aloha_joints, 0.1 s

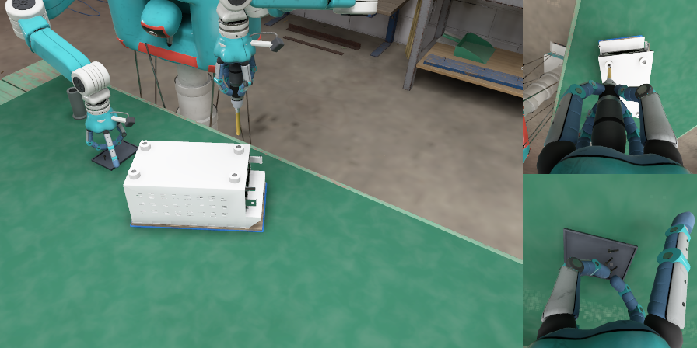R joints 83 15 -85 78 -97 76 -64, 429 22 42, 0 0 -100, 82 -57 0, 6, tips 0 -9 111, 93 0 111, 0 10 111, -96 0 108. L joints 76 96 -54 116 -70 99 106, 367 403 308, 1 1 -100, 43 90 1, 22, tips 0 17 122, 19 0 123, 0 -18 122, -17 0 122. Torso joints 414. Base. Camera 1129 886 848, -66 -36 -66, -48 87 0
[1.331, 1.683, -0.945, 2.032, -1.228, 1.720, 1.853, 0.18, 0.000, 0.017, 0.122, 0.019, 0.000, 0.123, 0.000, -0.018, 0.122, -0.017, 0.000, 0.122, 1.443, 0.256, -1.491, 1.370, -1.700, 1.328, -1.124, 0.05, 0.000, -0.009, 0.111, 0.093, 0.000, 0.111, 0.000, 0.010, 0.111, -0.096, 0.000, 0.108, 0.414, 0.000, 0.000, 0.000]

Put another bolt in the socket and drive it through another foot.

[1.332, 1.683, -0.944, 2.031, -1.227, 1.722, 1.854, 0.06, 0.002, -0.009, 0.105, -0.018, 0.003, 0.095, 0.008, 0.016, 0.097, 0.013, 0.004, 0.101, 1.431, 0.247, -1.501, 1.358, -1.709, 1.316, -1.126, 0.05, 0.000, -0.010, 0.112, 0.096, 0.000, 0.108, 0.000, 0.010, 0.111, -0.096, 0.000, 0.108, 0.414, 0.000, 0.000, 0.000]
